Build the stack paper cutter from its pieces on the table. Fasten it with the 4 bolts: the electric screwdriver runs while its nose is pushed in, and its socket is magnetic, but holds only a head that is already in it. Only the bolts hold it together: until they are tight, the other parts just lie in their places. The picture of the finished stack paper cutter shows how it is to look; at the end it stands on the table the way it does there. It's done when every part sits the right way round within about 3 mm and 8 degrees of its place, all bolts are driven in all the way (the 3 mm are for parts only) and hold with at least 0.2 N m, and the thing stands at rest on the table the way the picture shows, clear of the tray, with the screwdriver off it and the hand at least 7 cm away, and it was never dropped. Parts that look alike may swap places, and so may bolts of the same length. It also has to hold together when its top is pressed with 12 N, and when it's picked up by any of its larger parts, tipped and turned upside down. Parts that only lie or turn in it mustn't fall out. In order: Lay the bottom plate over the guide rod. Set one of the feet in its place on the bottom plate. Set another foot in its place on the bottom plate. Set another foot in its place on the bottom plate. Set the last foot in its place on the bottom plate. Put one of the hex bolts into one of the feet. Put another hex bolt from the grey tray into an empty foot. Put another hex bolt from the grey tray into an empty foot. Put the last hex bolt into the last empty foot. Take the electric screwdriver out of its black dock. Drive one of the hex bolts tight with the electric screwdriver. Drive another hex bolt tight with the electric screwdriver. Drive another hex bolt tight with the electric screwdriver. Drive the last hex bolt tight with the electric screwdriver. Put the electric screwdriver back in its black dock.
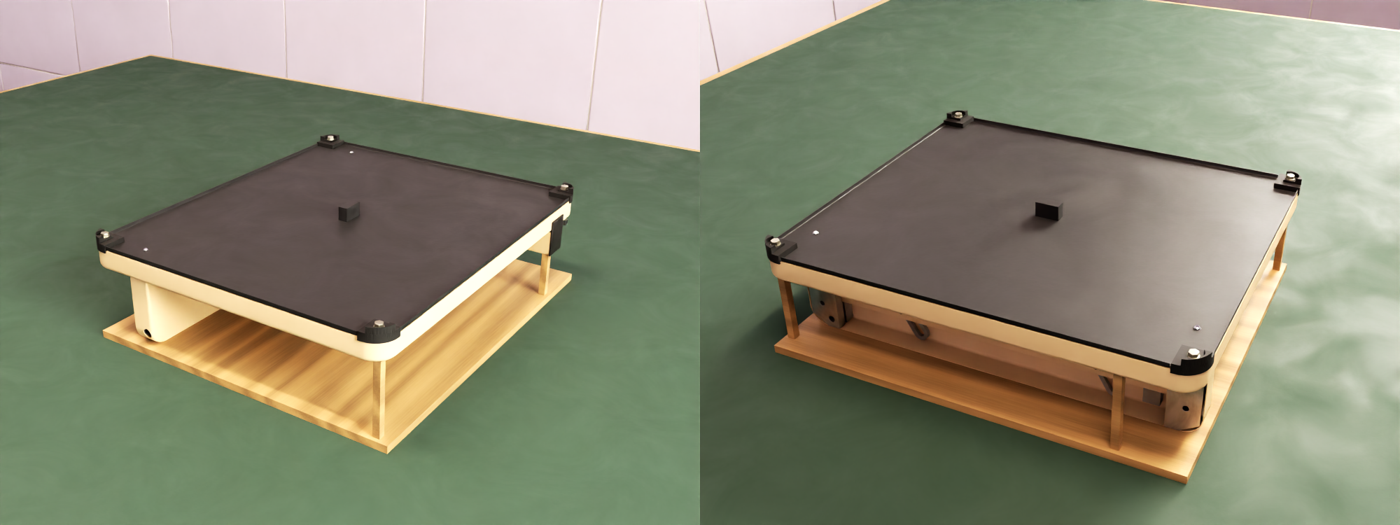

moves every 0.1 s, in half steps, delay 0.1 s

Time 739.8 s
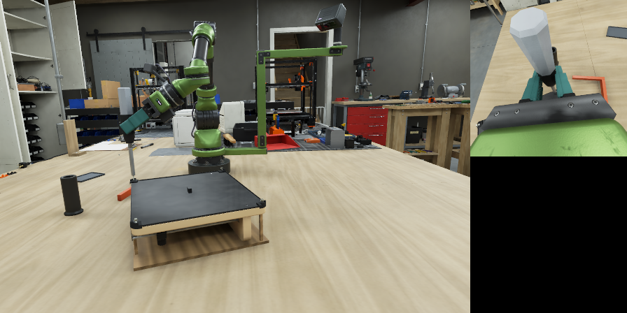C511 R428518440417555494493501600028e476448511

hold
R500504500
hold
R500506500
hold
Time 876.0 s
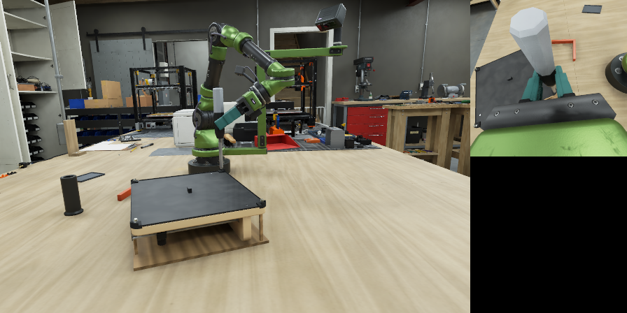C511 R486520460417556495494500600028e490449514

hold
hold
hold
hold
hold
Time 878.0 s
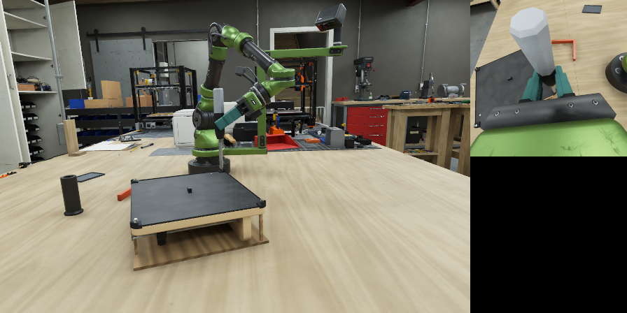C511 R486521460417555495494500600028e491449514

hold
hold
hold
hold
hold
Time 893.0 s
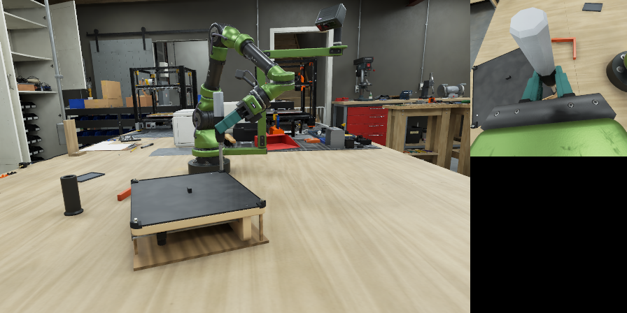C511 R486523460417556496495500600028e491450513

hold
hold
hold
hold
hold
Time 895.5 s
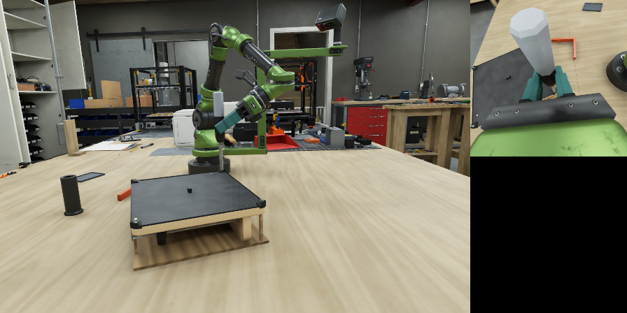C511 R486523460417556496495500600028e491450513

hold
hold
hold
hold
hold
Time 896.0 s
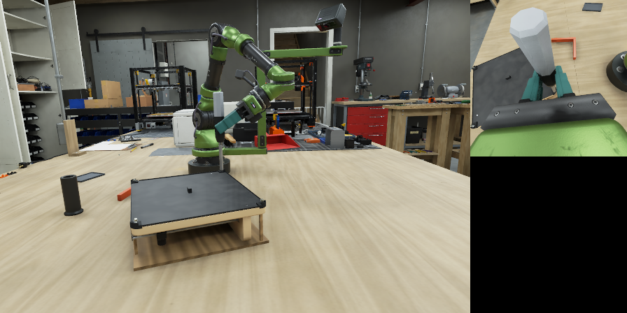C511 R486523460417556496495500600028e491450513

hold
hold
hold
hold
hold
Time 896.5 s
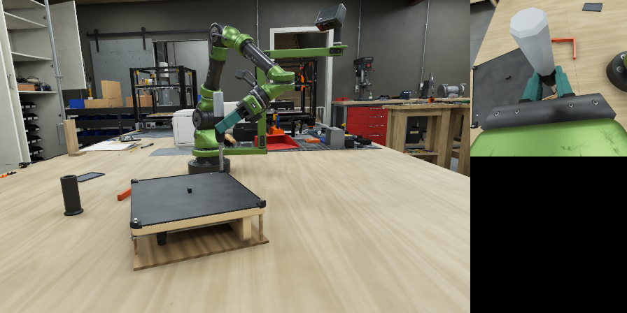C511 R486523460417556496495500600028e491450513

hold
hold
hold
hold
hold
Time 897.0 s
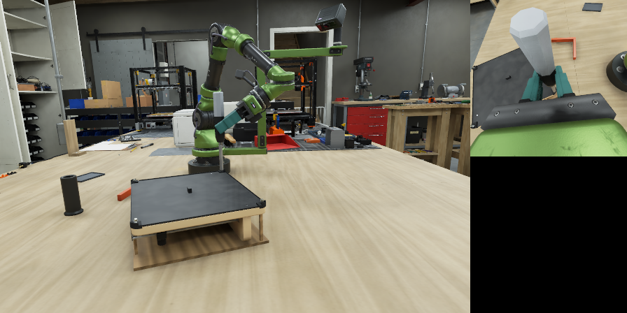C511 R486523460417556496495500600028e491450513

hold
hold
hold
hold
hold
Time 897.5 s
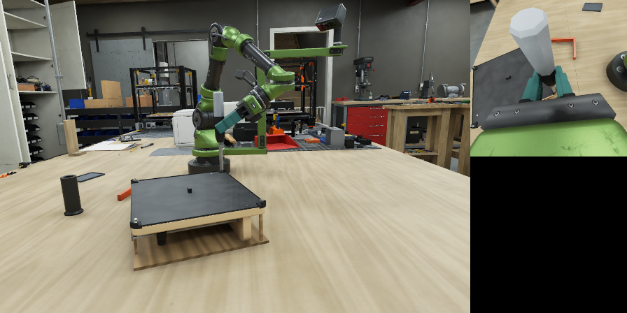C511 R486523460417556496495500600028e491450513

hold
hold
hold
hold
hold
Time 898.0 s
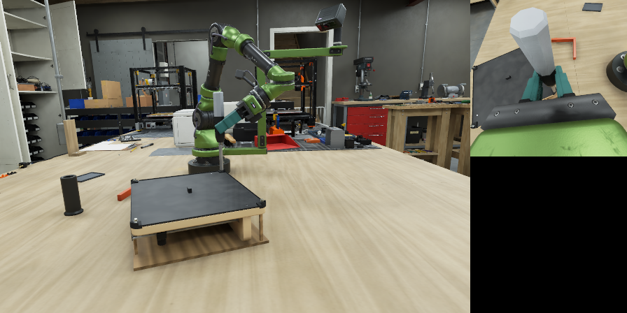C511 R486523460417556496495500600028e491450513

hold
hold
hold
R498498500
R498488500
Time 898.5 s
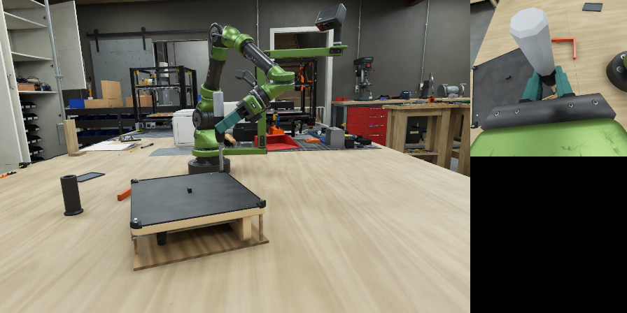C511 R486523460417556496495500600028e491450513

R498474500
R499460496
R507458478500494500500
R514468454500486500500
R522482427500478502500
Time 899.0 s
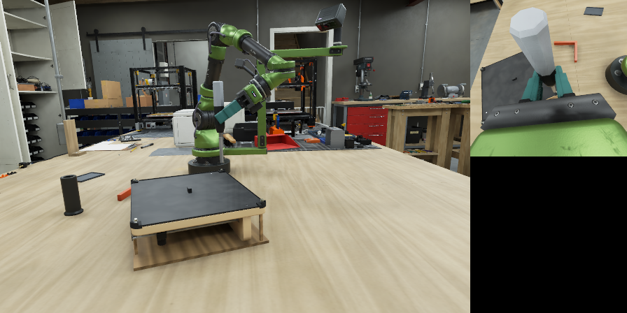C511 R487514455418556492490500599028e490449515

R529494405500472502500
R535498393498468500500
R538500389498466500500
R538498389498464500500
R536498389500464500500
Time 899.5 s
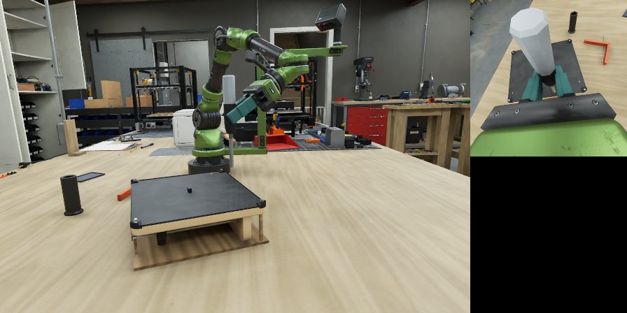C511 R496514428423555469463500593028e496455504

R536500389500466500500
R538502389498466500500
R538502391498464500500
R538502397500466500500
R528510424500476498500
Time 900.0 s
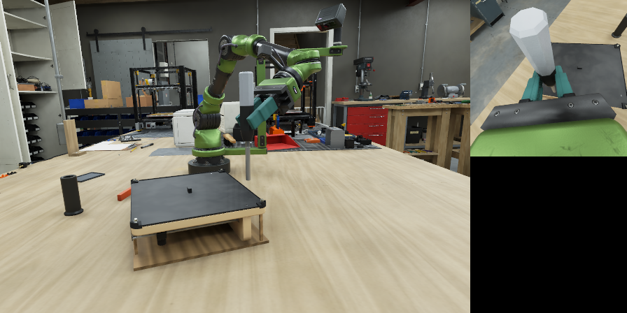C511 R506514400435556448437499578028e500465492

R515518458498486498500
R507516484
hold
R502500500500498500500
hold
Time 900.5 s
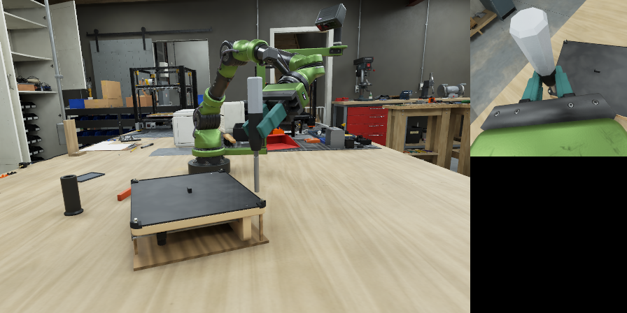C511 R508517394439556444432500573028e501468489

hold
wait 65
R503502493
R508508482
R513510475e523528484
R512506481
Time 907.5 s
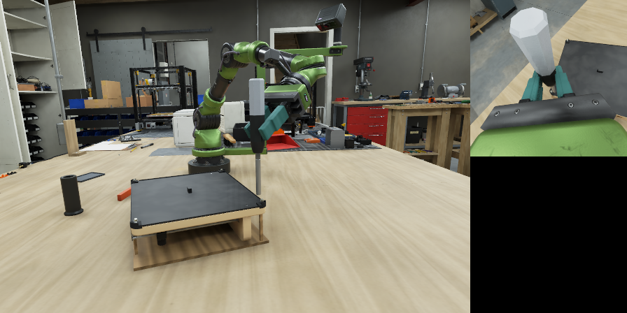C511 R509519391439556444432500573028e503471487

hold
R502500498
hold
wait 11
R500500500
R500504502
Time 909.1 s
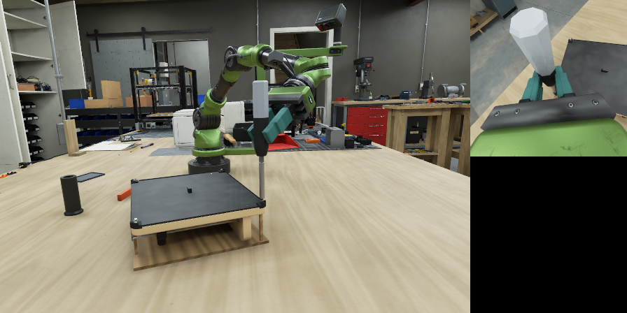C511 R510519390439556443432500573028e504472487

R500506502
hold
R500502500
hold
hold
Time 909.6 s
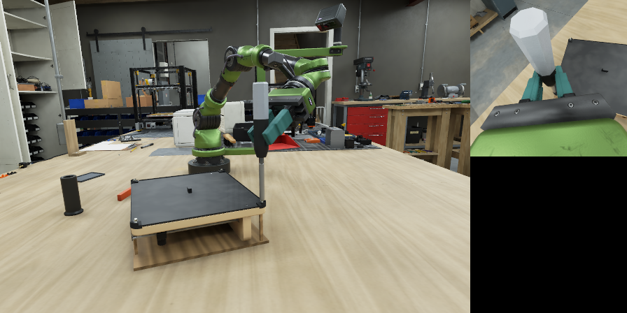C511 R510520390439556443432500573028e504472487

hold
hold
hold
hold
hold
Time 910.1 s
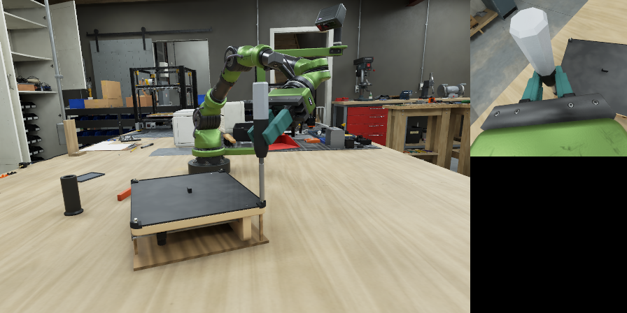C511 R510520390439556443432500573028e504472487

hold
hold
hold
hold
hold
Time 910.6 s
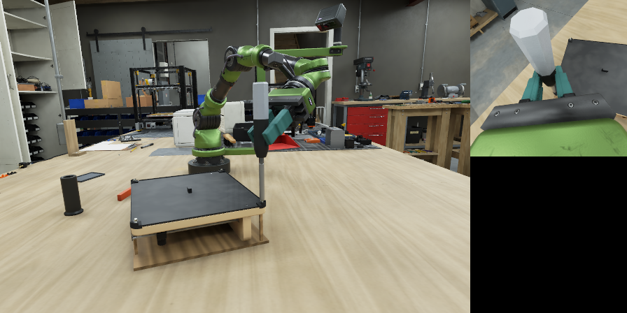C511 R510520390439556443432500573028e504472487

hold
hold
hold
hold
hold
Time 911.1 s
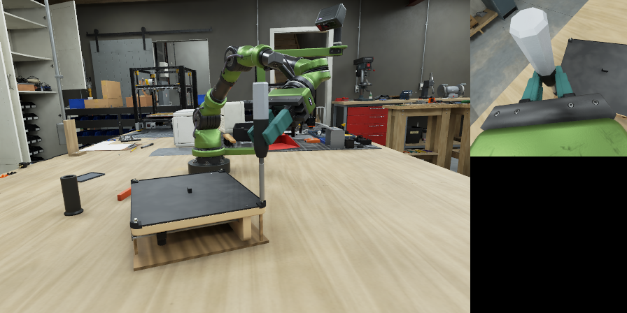C511 R510520390439555443432500573028e504472487

hold
hold
hold
hold
hold
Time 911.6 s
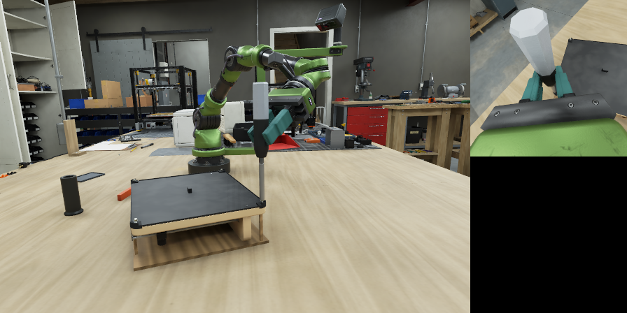C511 R510520390439555443432500573028e504472487

hold
hold
hold
hold
hold
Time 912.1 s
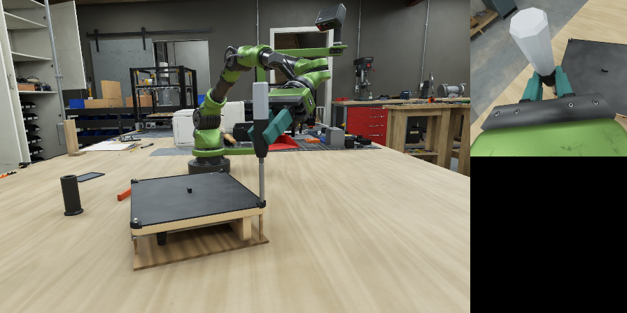C511 R510520390439555443432500573028e504472487

hold
hold
hold
hold
hold
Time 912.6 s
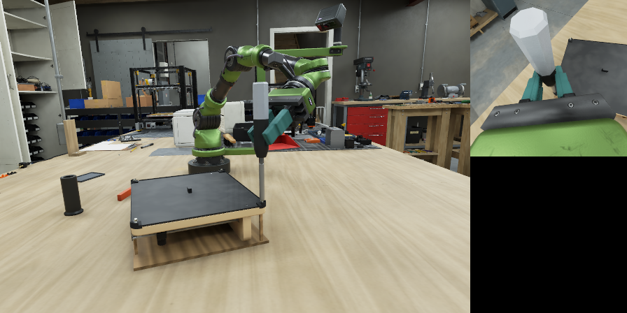C511 R510520390439555443432500573028e504472487

hold
hold
hold
hold
hold
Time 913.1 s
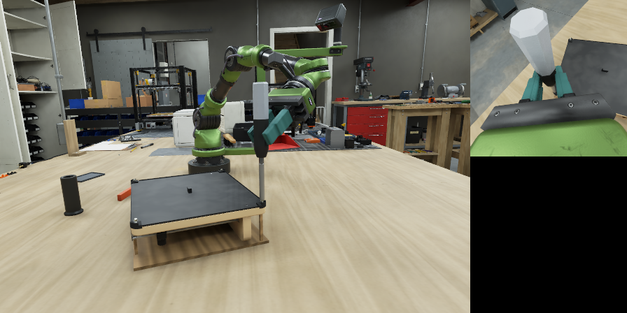C511 R510520390439555443432500573028e504472487

hold
hold
hold
hold
hold
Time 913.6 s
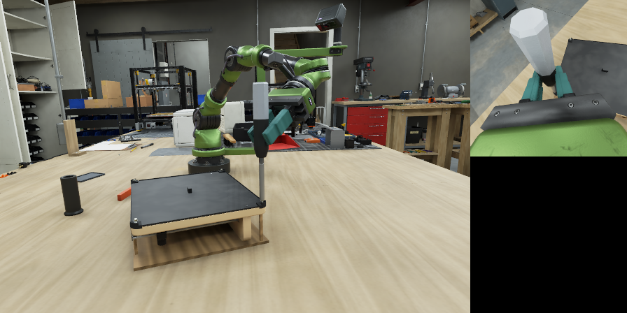C511 R510520390439555443432500573028e504472487

hold
hold
hold
hold
hold
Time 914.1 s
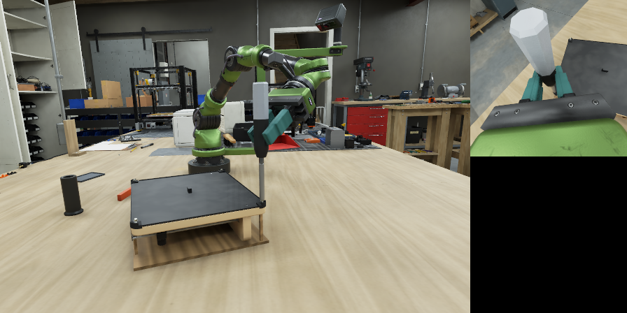C511 R510520390439555443432500573028e504472487

hold
hold
hold
hold
hold
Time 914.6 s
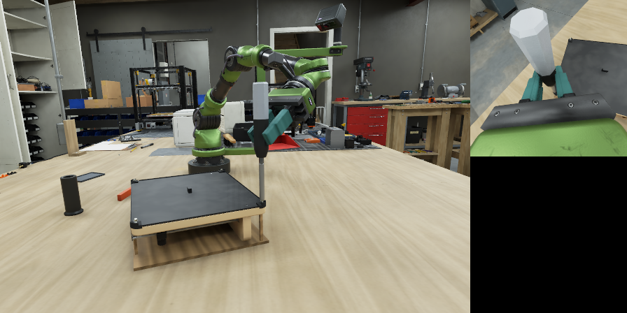C511 R510520390439555443432500573028e504472487

hold
hold
hold
R500504500
hold
